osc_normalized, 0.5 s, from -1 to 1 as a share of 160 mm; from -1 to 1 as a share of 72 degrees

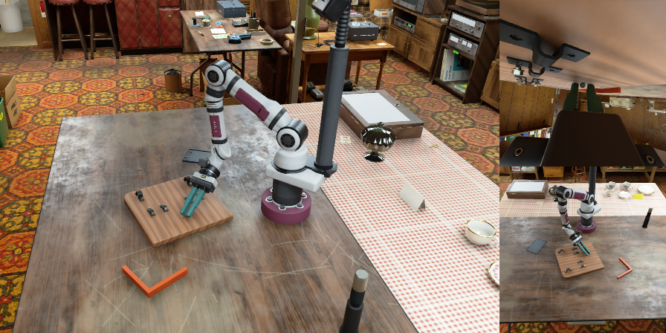R 236 -243 36, 86 2 -51, -3 100 0, 13. Camera 1142 506 932, -74 -42 -52, -51 86 3

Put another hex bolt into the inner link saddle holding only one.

[0.009, -0.001, -0.014, 0.000, 0.000, 0.000, 0.67]
